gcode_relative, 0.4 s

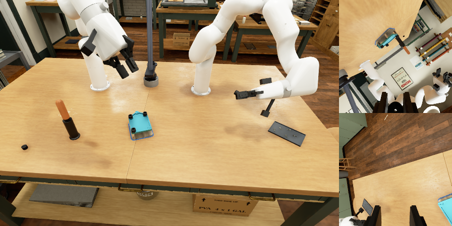R 575 27 1165, 33 52 -79, -20 -78 -59, 38. L 408 463 971, 5 -98 -20, 80 -8 59, 20. Camera 1093 190 1427, -76 -5 -64, -7 100 1

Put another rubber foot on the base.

T1 G91 G1 X7.7 Y9.6 Z1.3 A1.8 B1.3 C4.7 S38.0
T2 G91 G1 X40.7 Y-75.4 Z28.6 A-8.9 B23.8 C-1.5 S0.4
